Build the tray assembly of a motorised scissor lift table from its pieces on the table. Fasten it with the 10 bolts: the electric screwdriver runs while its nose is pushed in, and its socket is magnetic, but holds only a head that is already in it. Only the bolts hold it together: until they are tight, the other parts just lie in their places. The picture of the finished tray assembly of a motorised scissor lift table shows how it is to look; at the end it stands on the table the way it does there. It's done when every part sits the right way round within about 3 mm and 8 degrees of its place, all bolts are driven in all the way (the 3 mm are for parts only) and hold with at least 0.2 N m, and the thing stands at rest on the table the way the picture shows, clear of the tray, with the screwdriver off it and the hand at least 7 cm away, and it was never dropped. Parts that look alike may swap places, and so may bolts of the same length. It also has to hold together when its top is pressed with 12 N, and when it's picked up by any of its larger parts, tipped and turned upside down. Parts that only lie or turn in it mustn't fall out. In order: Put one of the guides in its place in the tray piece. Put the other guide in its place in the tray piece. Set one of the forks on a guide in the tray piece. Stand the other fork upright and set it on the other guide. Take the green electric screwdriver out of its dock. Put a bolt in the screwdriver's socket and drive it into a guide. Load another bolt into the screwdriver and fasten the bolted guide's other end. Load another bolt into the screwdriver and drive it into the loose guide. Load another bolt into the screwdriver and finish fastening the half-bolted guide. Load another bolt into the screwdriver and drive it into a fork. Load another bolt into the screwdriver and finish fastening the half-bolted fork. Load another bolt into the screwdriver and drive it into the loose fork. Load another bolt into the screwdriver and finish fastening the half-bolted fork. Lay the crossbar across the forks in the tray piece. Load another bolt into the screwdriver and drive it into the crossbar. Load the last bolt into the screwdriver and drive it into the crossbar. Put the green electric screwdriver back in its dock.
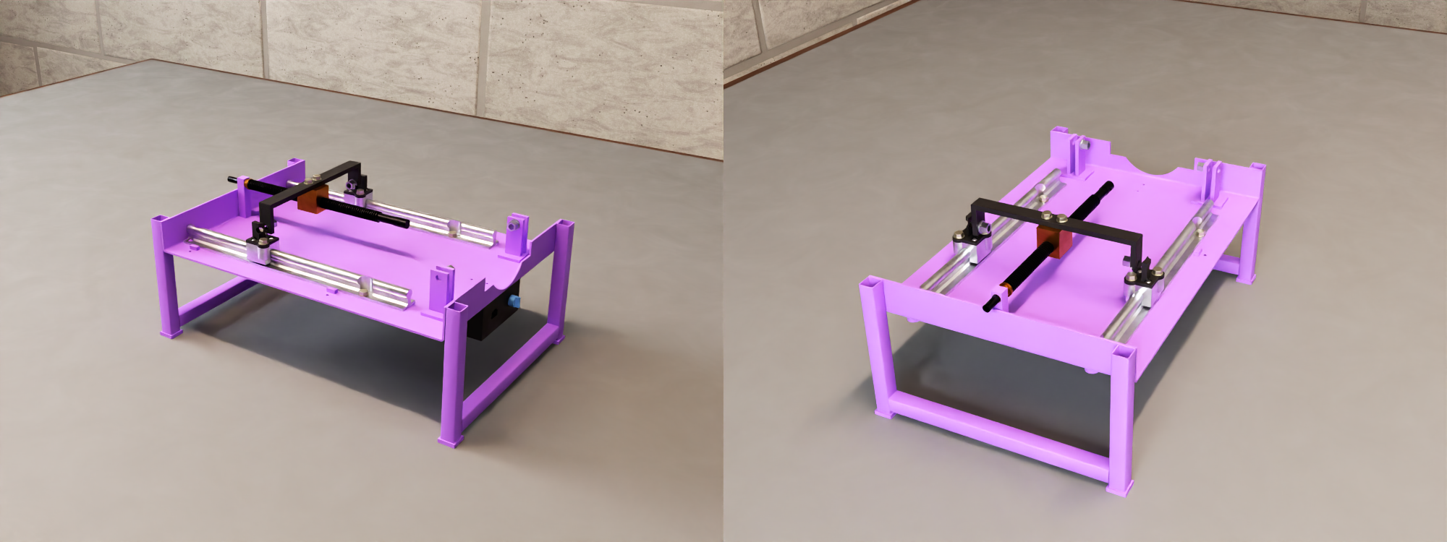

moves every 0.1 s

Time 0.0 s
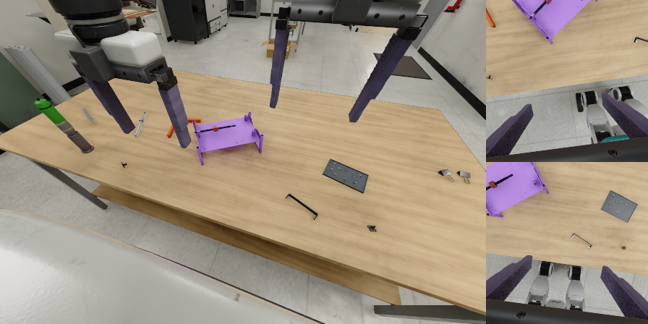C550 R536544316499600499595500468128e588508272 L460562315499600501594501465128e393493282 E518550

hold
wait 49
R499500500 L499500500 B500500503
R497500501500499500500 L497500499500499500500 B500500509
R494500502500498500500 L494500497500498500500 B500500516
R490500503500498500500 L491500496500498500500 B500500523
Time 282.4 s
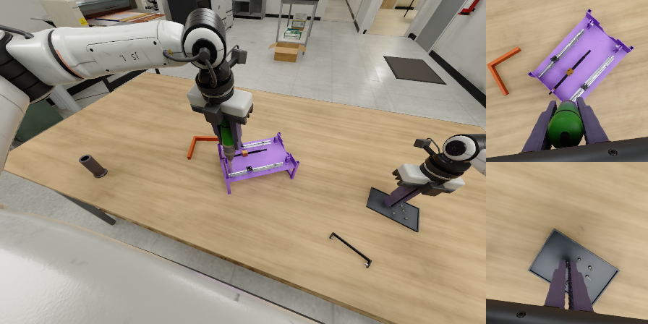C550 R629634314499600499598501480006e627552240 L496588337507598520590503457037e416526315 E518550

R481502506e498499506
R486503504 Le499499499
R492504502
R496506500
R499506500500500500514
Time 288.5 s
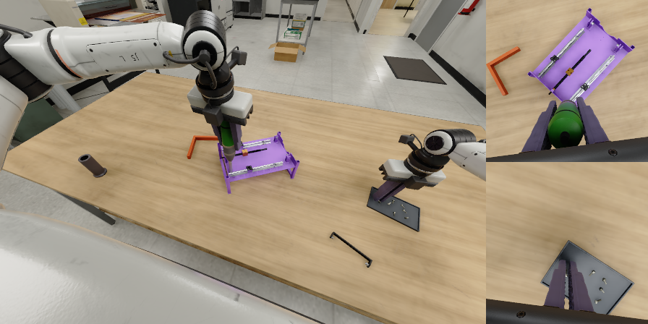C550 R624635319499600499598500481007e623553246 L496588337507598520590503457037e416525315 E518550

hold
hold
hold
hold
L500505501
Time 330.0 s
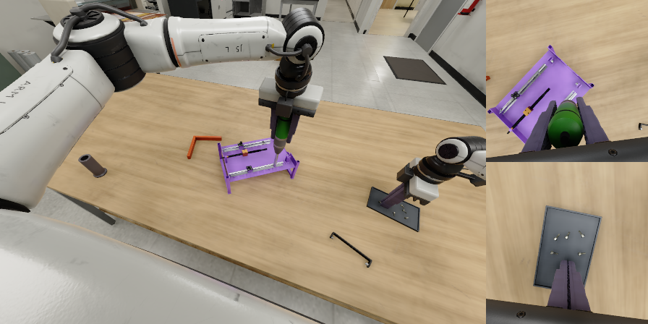C550 R626635314499600501445500416001e627550241 L534589345508598520590502457037e454523320 E518550

hold
hold
hold
hold
L499505501
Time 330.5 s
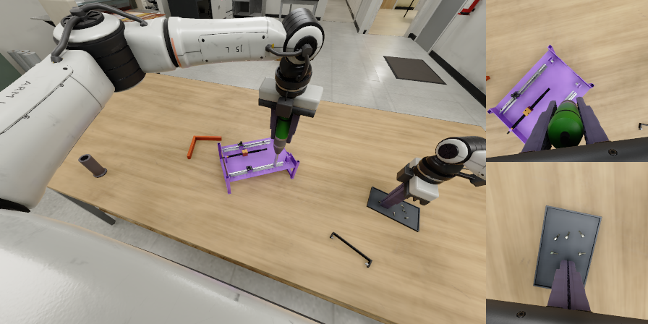C550 R626635314499600501445500416002e627550241 L534589345508598520590502457037e454523320 E518550

hold
hold
hold
hold
hold
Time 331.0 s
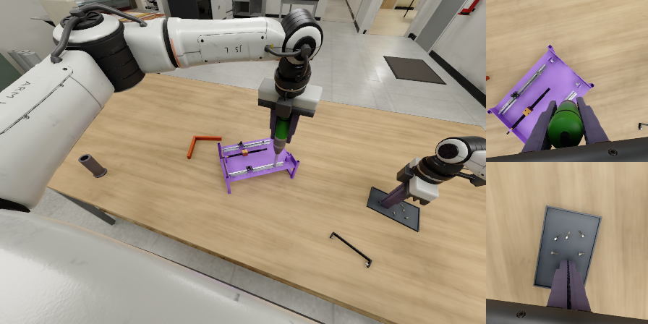C550 R626635314499600501445500416002e627550241 L534589345508598520590502457037e453523320 E518550

hold
L500505500
hold
hold
hold
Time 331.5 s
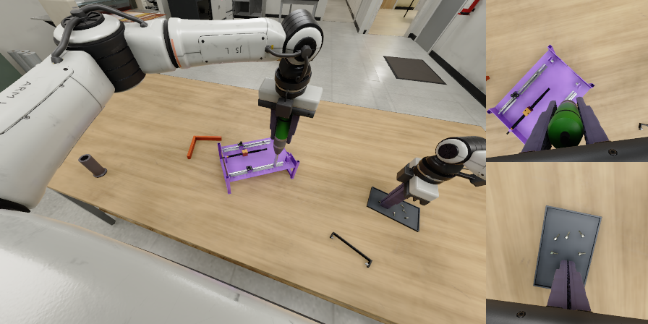C550 R626635314499600501445500416002e627550241 L534589345508598520590502457037e454523320 E518550

hold
hold
hold
hold
hold
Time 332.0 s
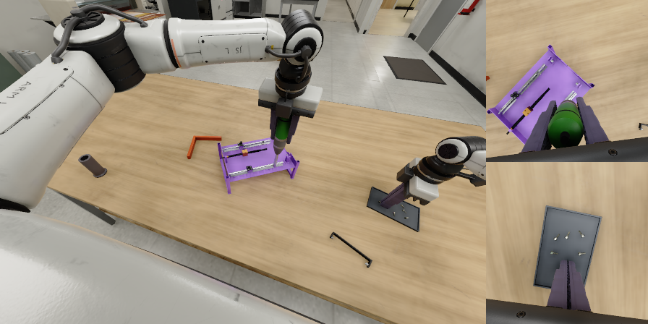C550 R626635314499600501445500416002e627550241 L534589345508598520590502457037e454523320 E518550

hold
hold
hold
hold
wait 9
L500502500
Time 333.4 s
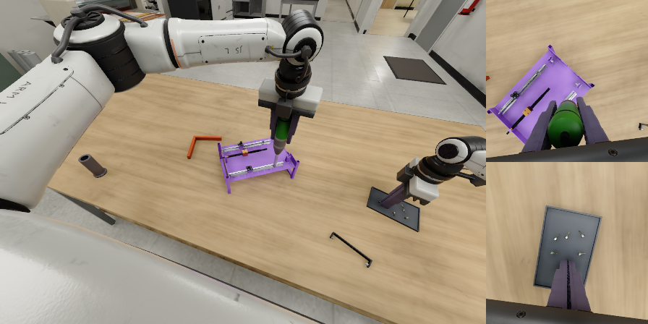C550 R626635314499600501445500416002e627550241 L534589345508598520590502457037e454523320 E518550

L500499500
L500498500
L500497500
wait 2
L500499500
L500502500
L500504500
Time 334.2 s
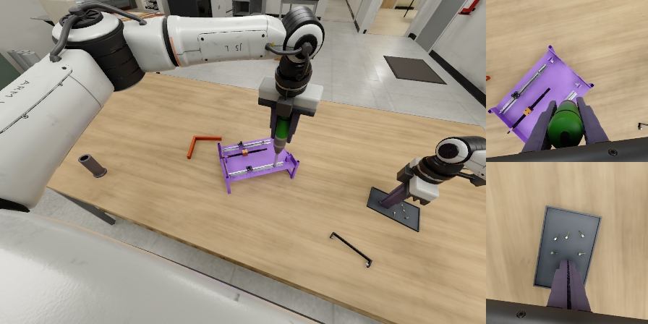C550 R626635314499600501445500416002e627550241 L534588345508598520590502457037e454522320 E518550

L500506499
hold
hold
L500504500
hold
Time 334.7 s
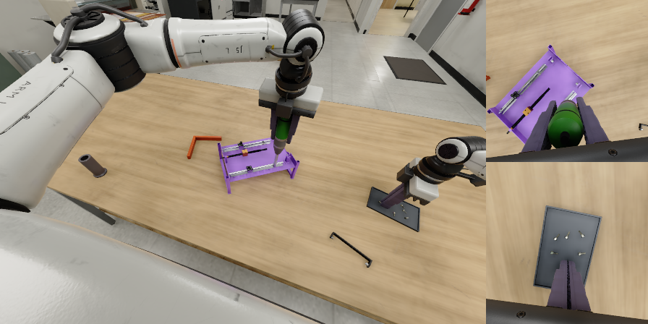C550 R626635314499600501445500416002e627550241 L534589345508598521590502457037e454523320 E518550

hold
hold
hold
hold
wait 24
R500500500
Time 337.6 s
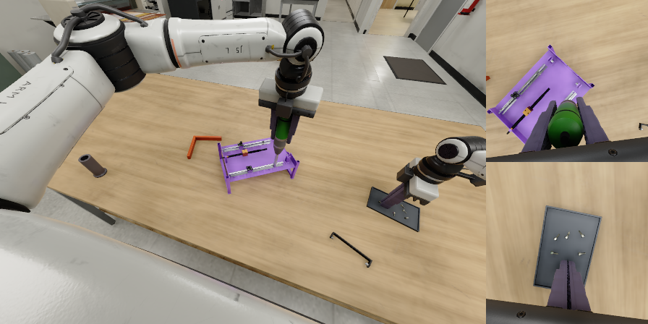C550 R626635314499600501445500416002e627550241 L534589345508598521590502457037e454523320 E518550

R499497500500499500500
R497492500501499501500
R492485501502497503500
R486479500504495505500
R477473501507492509500
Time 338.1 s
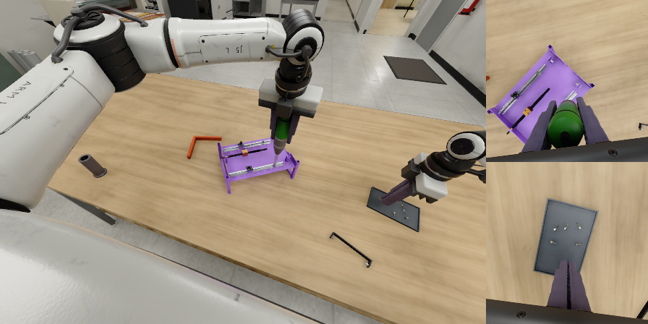C550 R621627314493600506451502413002e629548237 L534589345508598520590502457037e454523320 E518550

R469470502510489512500e511491479
R463472502512488514500
R458476502513488516500
R455482501513490517500
R453489501513492516500
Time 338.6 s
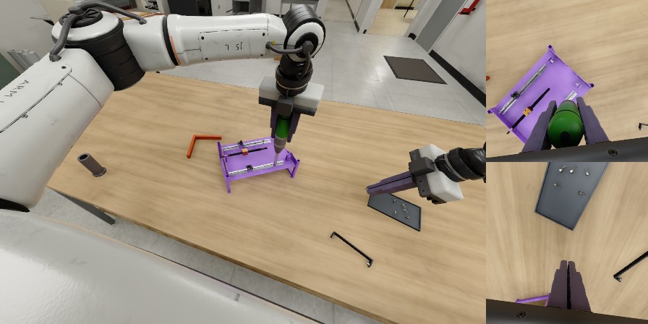C550 R602613315467591523467512406002e634545225 L534588345508598520590502457037e454522320 E518550

R452493501513494516500
R451496500512497517500e502508483
R450497499511499518500
R451496499511501518500
R451496498509502519500 L499502500499499500500
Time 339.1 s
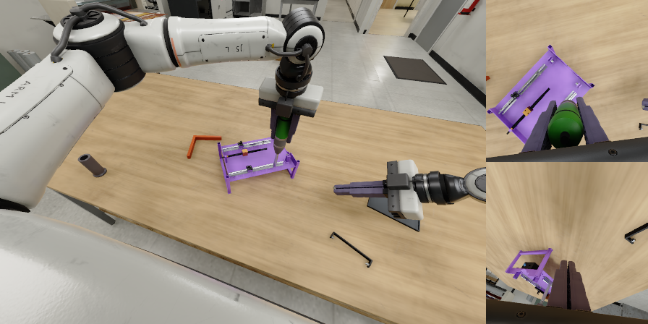C550 R575611314440569540466523409002e635551217 L534588345508598520590502457037e454523320 E518550

R451496498507503520500 L499499500499497500500
R451499499506504521500 L500493500500496500500
R453502499504505522500 L500485500500496501500
R456505498502505523500 L500474499500496501500
R459508498500505523500 L499470495500494500500
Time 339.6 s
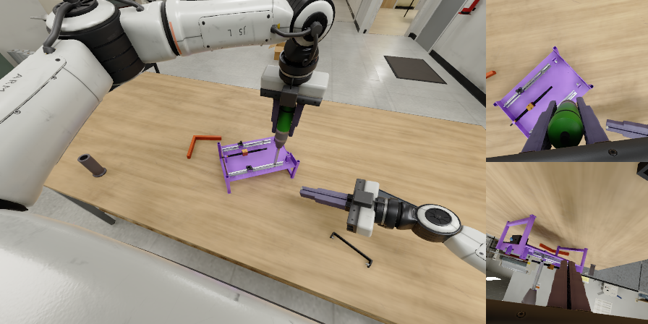C550 R546612313421533552449512415002e630566214 L534581344505598521593503464037e455519319 E518550

R463510501500504520500 L497474489500488499500
R467509504500503515500 L496481482500481500500
R473507505499502509500 L494489476500473500500
R480505506499502504500 L494496471500467500500
R487503505 L492500470500464500500
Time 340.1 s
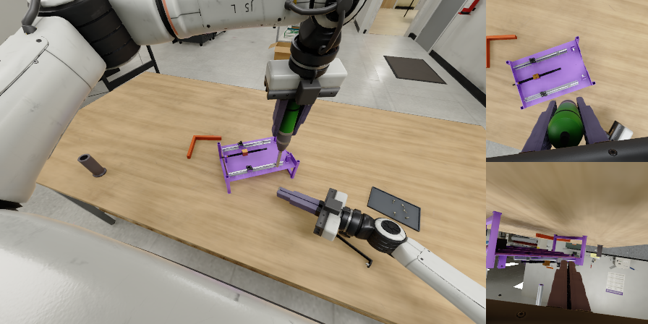C550 R532615316418517555444500417002e620583215 L531574334497598521600502504037e457513317 E518550

R493502504500500500500 L493503471500465500500
R497501502 L495506475499470500500
L496509481499477500500
L497511487499486500500
L498510494500492500500
